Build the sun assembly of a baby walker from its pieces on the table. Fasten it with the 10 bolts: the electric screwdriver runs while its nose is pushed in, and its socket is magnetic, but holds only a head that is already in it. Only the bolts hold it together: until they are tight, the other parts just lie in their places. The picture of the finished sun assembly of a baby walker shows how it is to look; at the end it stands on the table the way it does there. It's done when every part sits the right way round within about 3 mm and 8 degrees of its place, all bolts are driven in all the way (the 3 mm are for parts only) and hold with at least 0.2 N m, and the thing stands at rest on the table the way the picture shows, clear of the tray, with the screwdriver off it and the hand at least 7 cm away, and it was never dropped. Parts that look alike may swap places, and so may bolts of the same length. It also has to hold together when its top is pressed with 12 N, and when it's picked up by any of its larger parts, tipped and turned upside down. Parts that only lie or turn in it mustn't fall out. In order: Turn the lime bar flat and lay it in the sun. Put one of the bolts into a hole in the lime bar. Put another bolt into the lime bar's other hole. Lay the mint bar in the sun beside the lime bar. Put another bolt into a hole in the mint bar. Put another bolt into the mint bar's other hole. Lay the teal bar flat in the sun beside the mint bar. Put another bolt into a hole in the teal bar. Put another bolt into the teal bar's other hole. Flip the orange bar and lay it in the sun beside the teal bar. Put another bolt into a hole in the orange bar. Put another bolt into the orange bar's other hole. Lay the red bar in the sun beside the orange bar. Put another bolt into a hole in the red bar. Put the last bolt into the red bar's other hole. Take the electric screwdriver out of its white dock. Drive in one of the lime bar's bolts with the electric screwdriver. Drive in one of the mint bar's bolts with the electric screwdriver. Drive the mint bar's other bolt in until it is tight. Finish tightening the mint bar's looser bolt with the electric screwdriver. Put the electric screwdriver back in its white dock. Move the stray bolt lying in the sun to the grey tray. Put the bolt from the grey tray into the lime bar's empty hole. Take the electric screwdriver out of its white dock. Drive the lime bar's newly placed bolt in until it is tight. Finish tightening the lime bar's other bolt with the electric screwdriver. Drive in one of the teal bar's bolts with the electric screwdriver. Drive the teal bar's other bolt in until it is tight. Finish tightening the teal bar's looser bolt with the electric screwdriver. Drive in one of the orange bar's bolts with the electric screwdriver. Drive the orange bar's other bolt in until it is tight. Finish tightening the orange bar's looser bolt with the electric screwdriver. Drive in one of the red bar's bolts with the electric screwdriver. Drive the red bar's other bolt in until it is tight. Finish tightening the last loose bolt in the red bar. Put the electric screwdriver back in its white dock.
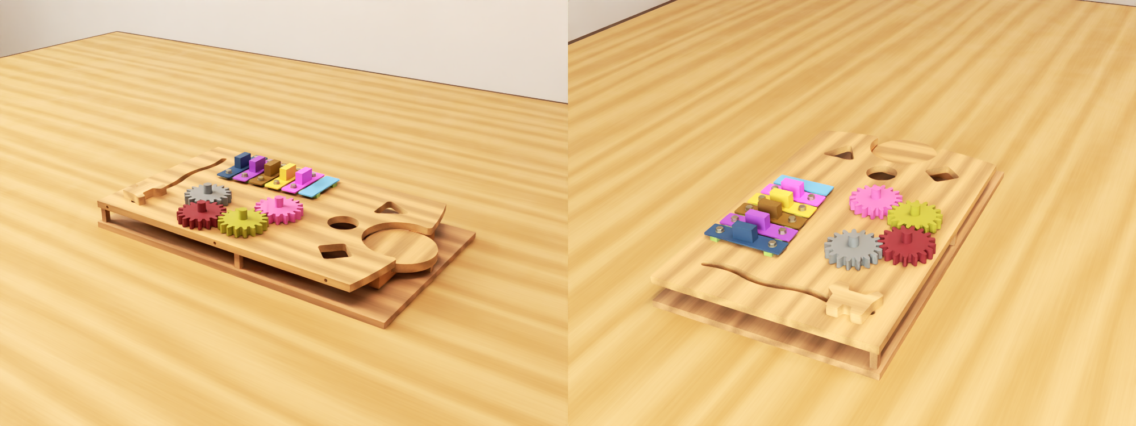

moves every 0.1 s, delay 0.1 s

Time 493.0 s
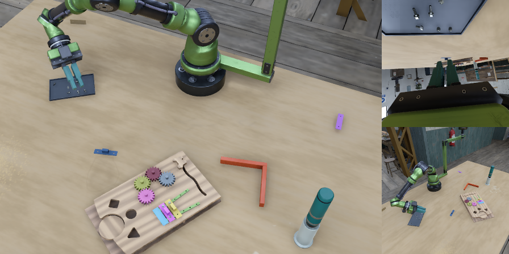C550 R412727480538559429588501547013e445649488

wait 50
R500501501
R498504504
R496509508
R494516514
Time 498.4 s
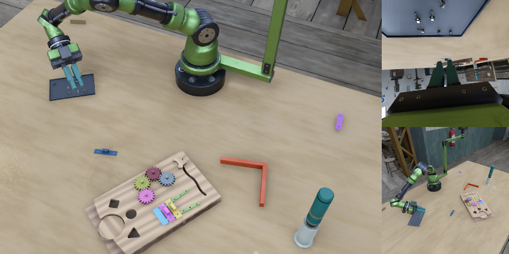C550 R411728482538559429588501548013e444649488

R492520517
R493519516
R494516512
R496512507
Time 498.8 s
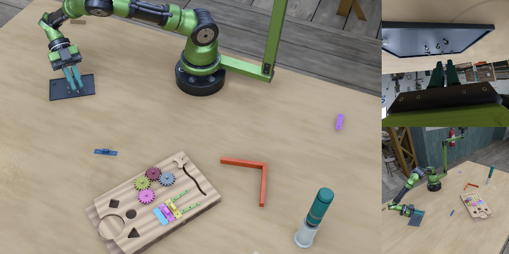C550 R409736488538559429588501548013e439656493

R498509503
R500507500
R500504500
R500502500
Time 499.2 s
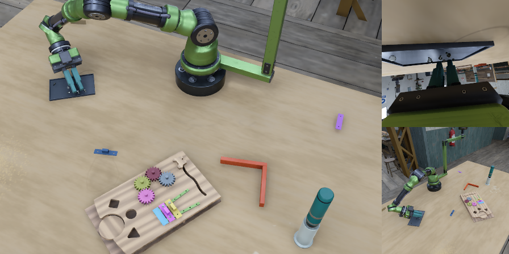C550 R408740490538559429588501548013e437660494

hold
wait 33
R500500500500500499488
hold
hold
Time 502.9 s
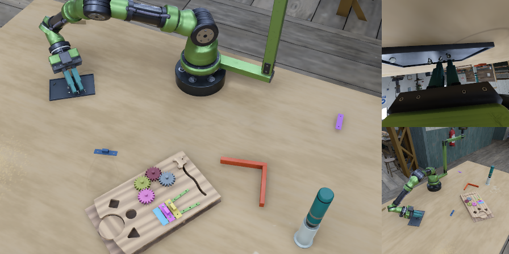C550 R408740490538559429588500548013e437661494

hold
hold
hold
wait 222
R500494500
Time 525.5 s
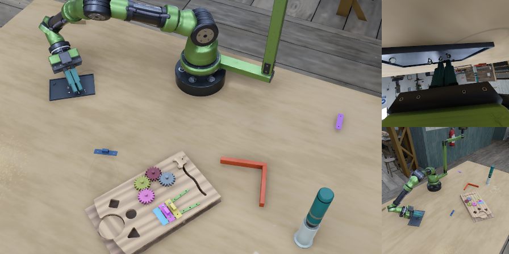C550 R408740490538559429588500548006e437661494

R501486499500499501500
R504481495499494503500
R508479489497487506500
R513482483494478510500
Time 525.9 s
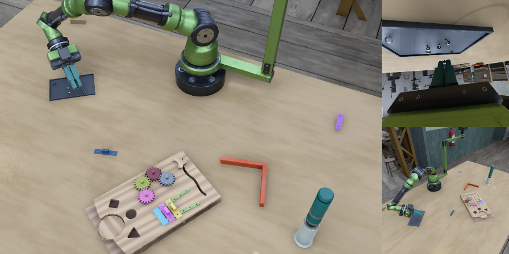C550 R409734488541559431585504553006e439657494

R516487478491472513500e511482497
R518489477490470513500
R519490479490469513500
R519492480490469512500
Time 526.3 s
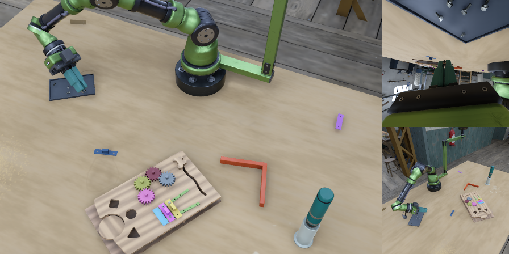C550 R416728479556561444552527581006e444649492

R519494480489469511500
R519495480488469510500
R519495480488469509500
R519497482488469507500
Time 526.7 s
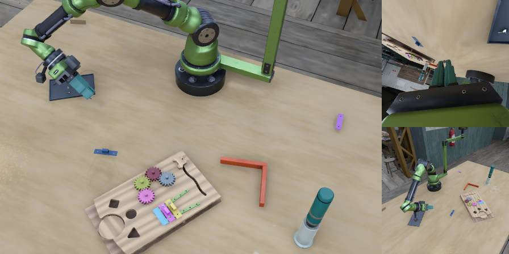C550 R424726471567563461510545589006e448644488

R518499483487469506500
R516501483487469506500
R516502483487469505500
R516502483487469503500
